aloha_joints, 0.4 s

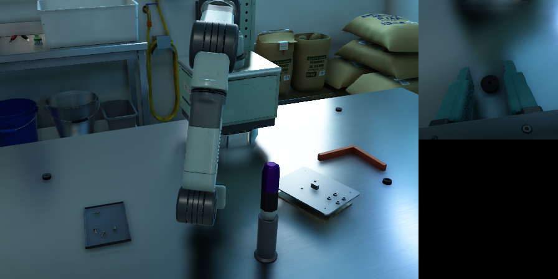R joints 22 84 -5 66 4 96 -3, 326 -185 790, -82 39 -42, 43 90 0, 38. Camera 1160 -483 1364, -84 30 -44, 34 94 -1
[0.392, 1.461, -0.093, 1.154, 0.077, 1.671, -0.056, 0.40]

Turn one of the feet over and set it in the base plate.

[0.395, 1.487, -0.093, 1.139, 0.077, 1.659, -0.057, 0.40]
